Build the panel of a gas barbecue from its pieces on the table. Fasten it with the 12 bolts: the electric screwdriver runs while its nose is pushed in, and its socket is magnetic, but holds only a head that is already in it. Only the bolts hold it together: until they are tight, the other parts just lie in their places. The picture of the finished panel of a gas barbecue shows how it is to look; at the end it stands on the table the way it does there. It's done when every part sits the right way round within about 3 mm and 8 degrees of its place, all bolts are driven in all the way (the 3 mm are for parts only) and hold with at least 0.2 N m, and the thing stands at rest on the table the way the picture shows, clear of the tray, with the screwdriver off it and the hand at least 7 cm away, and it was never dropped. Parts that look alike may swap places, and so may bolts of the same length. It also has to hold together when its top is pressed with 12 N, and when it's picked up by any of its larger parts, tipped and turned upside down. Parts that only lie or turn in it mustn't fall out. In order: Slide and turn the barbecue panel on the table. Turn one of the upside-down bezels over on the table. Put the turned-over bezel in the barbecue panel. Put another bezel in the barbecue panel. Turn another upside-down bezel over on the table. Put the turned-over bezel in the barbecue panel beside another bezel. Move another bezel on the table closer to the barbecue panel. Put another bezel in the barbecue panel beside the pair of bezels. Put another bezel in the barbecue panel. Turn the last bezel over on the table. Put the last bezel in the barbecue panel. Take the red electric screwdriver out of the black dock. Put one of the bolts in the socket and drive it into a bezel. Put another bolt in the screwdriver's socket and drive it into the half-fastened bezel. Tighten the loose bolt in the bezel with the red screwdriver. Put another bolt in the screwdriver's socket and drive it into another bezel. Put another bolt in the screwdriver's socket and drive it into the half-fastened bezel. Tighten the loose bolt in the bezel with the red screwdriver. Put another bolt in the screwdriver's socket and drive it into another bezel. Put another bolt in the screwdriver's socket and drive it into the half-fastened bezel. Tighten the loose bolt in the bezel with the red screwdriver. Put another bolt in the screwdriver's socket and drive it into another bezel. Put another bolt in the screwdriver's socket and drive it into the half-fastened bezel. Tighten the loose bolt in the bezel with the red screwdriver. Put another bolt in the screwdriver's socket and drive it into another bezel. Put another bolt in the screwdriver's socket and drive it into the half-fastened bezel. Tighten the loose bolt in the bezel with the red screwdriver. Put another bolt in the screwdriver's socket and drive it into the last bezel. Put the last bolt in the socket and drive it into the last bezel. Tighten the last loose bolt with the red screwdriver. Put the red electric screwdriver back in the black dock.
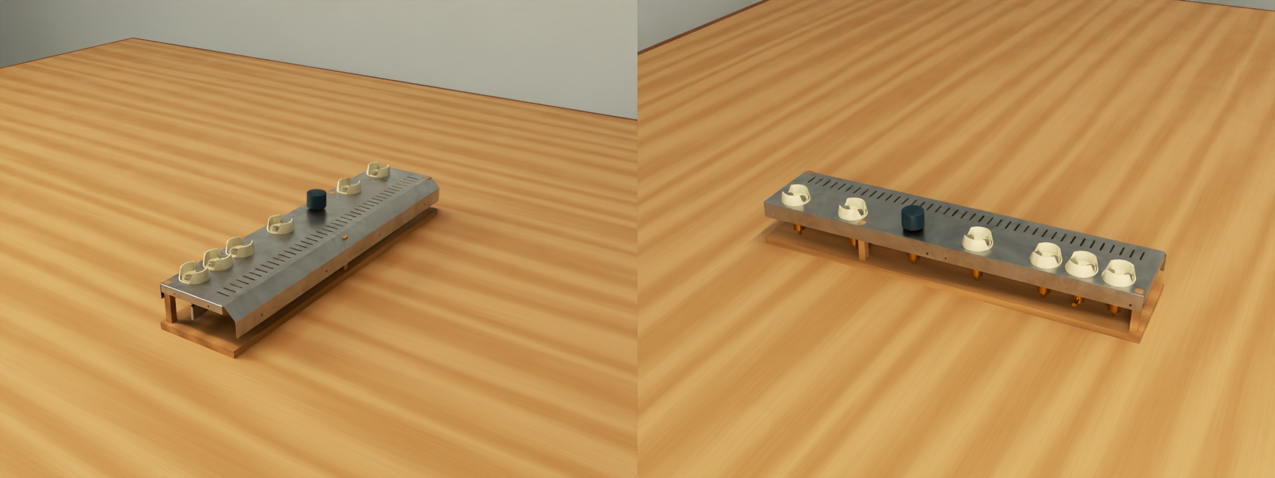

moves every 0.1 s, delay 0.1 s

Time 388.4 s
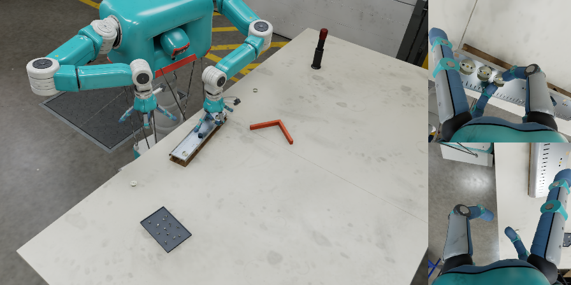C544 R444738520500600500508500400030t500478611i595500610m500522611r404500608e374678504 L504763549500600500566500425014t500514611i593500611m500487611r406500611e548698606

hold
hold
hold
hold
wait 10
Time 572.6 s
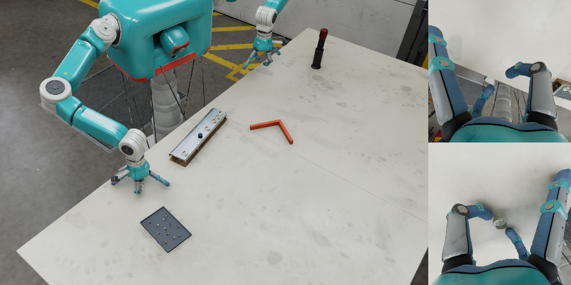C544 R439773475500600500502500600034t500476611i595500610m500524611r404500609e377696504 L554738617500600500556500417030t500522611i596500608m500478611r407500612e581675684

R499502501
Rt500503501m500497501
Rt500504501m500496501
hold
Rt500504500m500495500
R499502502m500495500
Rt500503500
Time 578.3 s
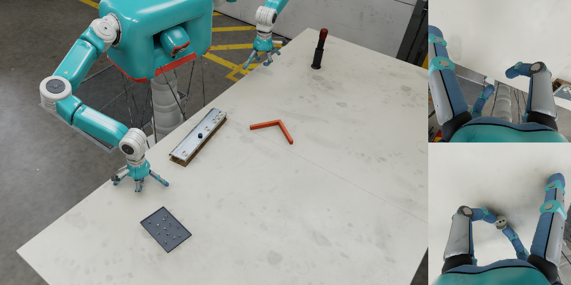C544 R440772475499600501502499600018t500484611i588500615m500515611r410500614e378694503 L554738617500600500556500417030t500522611i596500608m500478611r407500612e581675684

R508467508500493500500
R513464512500489500500
R518467517500484500500i499500501
R522476522500479500500i499500501r499500499
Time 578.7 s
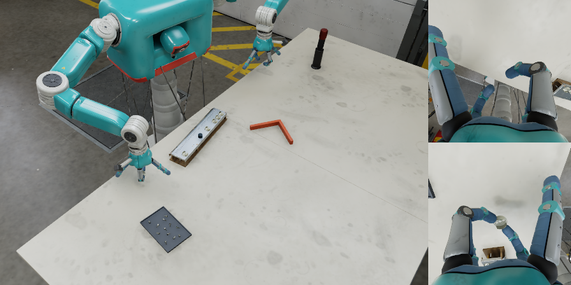C544 R443760478499600500491500600018t500484611i586500617m500515611r413500616e378689503 L554738617500600500556500417030t500522611i596500608m500478611r407500612e581675684

R527485527500475500500i499500500
R531492529501472500500i502500498r498500498
R532496531501470500500i502500499
R533497532500469500500i498500501
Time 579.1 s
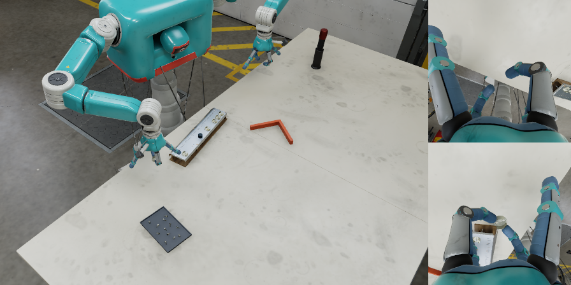C544 R455753489499600501456499590018t500484611i585500617m500515611r415500617e385689501 L554738617500600500556500417030t500522611i596500608m500478611r407500612e581675684

R534497532500469500500i498500501
R534499532500470500500i499500500
R534501531500470499500i499500500
R531504529500472499500
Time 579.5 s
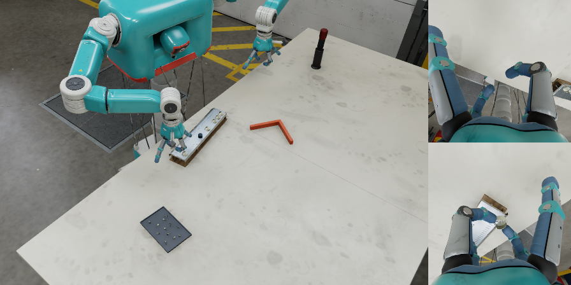C544 R470753503499600500420499560018t500484611i584500617m500515611r415500618e398692500 L554738617500600500556500417030t500522611i596500608m500478611r407500612e581675684

R528507525500476500500
R521508519500482500500
R513507513500488500500
R506504507500494499500
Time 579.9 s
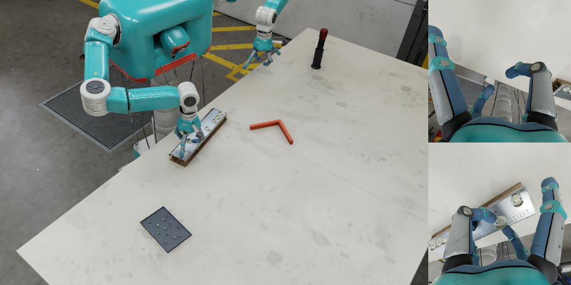C544 R482756514499600500404499527018t500484611i583500618m500515611r415500618e412695501 L554738617500600500556500417030t500522611i596500608m500478611r407500612e581675684

R502501503
hold
R499498501500500500500
hold
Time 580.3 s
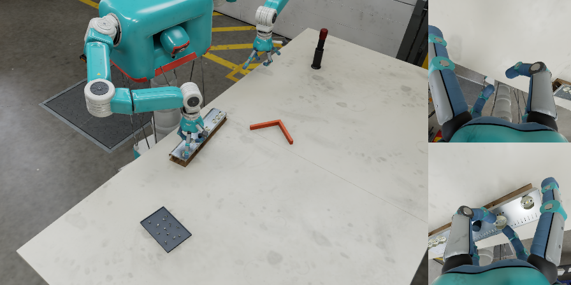C544 R484758516500600500402500522018t500484611i583500618m500515611r415500618e413696502 L554738617500600500556500417030t500522611i596500608m500478611r407500612e581675684

hold
R500498500
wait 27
Rm500495497
hold
hold
hold
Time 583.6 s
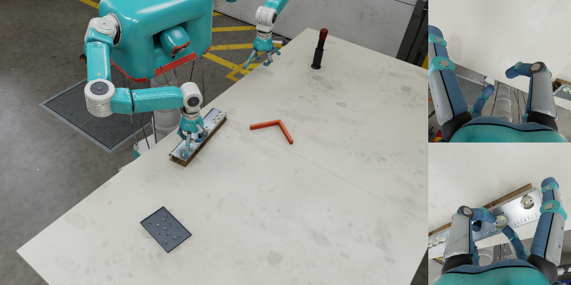C544 R484758515500600500402499522018t500484611i583500618m500515611r415500618e413696502 L554738617500600500556500417030t500522611i596500608m500478611r407500612e581675684

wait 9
Rt500502499
hold
hold
hold
hold
hold
hold
hold
hold
R499499500m500496498
R499502500t500502499i501500499m500497498r495500496
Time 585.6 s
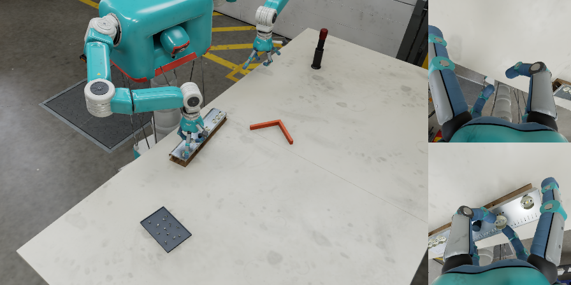C544 R484758515500600500402499522018t500484611i583500618m500515611r415500618e413696502 L554738617500600500556500417030t500522611i596500608m500478611r407500612e581675684

R499505500t500501499i503500499r494500496
R500508500i504500498
R500508500i504500498m500498499r494500496
R500506500i503500498r496500497
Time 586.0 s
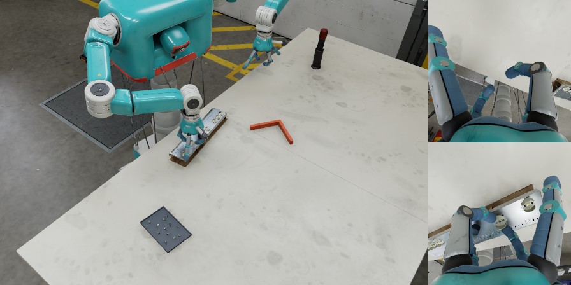C544 R484760515500600500402500522018t500483611i586500616m500515611r412500616e413698502 L554738617500600500556500417030t500522611i596500608m500478611r407500612e581675684

R499503500
R499501500i502500498r498500498
Rt500501500
Rm500499499
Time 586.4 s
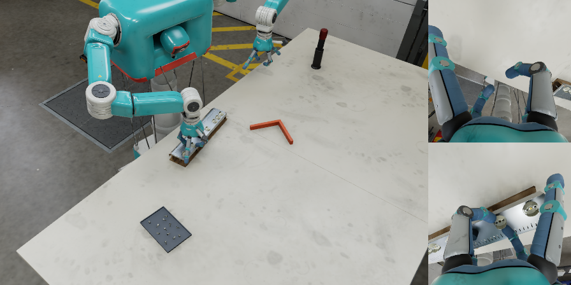C544 R484763515499600500402499521018t500483611i589500614m500515611r408500613e413699502 L554738617500600500556500417030t500522611i596500608m500478611r407500612e581675684

Ri502500499
Rr497500497
hold
Ri501500499
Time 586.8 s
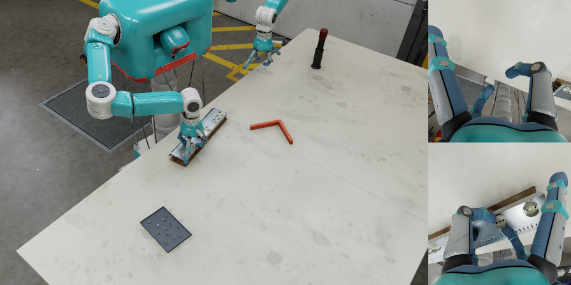C544 R484763515500600500402500521018t500484611i592500613m500515611r410500614e413699502 L554738617500600500556500417030t500522611i596500608m500478611r407500612e581675684

Ri502500498
Rt500501499
Ri499500500m500499500
Ri499500501
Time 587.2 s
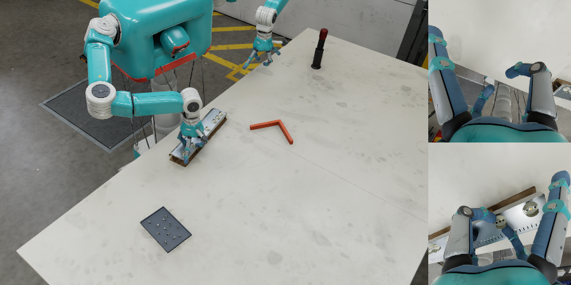C544 R484763515500600500402500522018t500484611i593500611m500515611r410500614e413699502 L554738617500600500556500417030t500522611i596500608m500478611r407500612e581675684

hold
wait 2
Rm500498499
hold
hold
